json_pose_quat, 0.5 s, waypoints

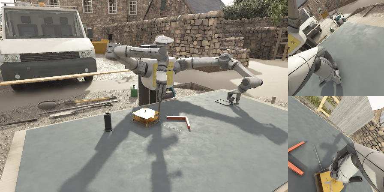R 581 -322 180, -6 -17 -98, 87 -48 2, 19, tips 15 26 134, 27 62 135, 7 60 136, -12 47 60. L 611 357 5, 0 0 -100, 100 -4 0, 1, tips 18 -38 122, 19 -64 124, 7 -47 80, -11 -44 71. Base. Camera 1468 -893 549, -84 43 -33, 46 89 -1
{"right": {"position": [0.581, -0.322, 0.180], "rotation": [0.055, 0.859, 0.505, -0.070], "gripper": 0.019, "thumb": [0.015, 0.026, 0.134], "index": [0.027, 0.062, 0.135], "middle": [0.007, 0.060, 0.136], "ring": [-0.012, 0.047, 0.060]}, "left": {"position": [0.611, 0.357, 0.005], "rotation": [0.000, 0.721, 0.693, -0.003], "gripper": 0.001, "thumb": [0.018, -0.038, 0.122], "index": [0.019, -0.064, 0.124], "middle": [0.007, -0.047, 0.080], "ring": [-0.011, -0.044, 0.071]}, "base": [0.000, 0.000, 0.000]}

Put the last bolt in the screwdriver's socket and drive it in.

{"right": {"position": [0.583, -0.323, 0.179], "rotation": [0.052, 0.859, 0.505, -0.068], "gripper": 0.004, "thumb": [0.016, 0.054, 0.125], "index": [0.024, 0.049, 0.130], "middle": [0.006, 0.049, 0.130], "ring": [-0.011, 0.046, 0.060]}, "left": {"gripper": 0.002, "thumb": [0.017, -0.038, 0.122], "index": [0.018, -0.063, 0.124], "middle": [0.006, -0.047, 0.080]}}
